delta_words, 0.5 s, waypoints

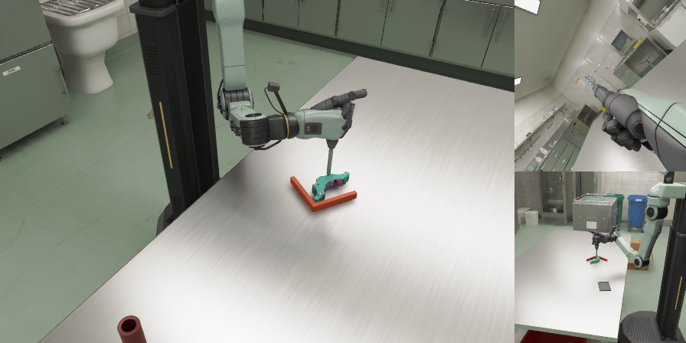R 228 560 978, 64 2 77, 77 -3 -64, 0, tips 80 114 95, 29 41 75, 7 38 74, -15 40 80. Base. Camera 1542, -1 63 78, 100 1 0

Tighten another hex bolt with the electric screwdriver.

R down 8 near 2 tipaway 0t499500501i500503497m500503496r500502495 B500500500
